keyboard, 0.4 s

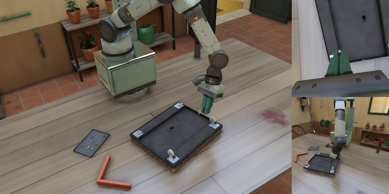R 185 752 918, -22 94 -25, -65 5 76, 6. Camera 869, -5 58 81, 100 9 0

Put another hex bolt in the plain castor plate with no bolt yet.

> d47 f38 w18 k2 q2 j5 x6
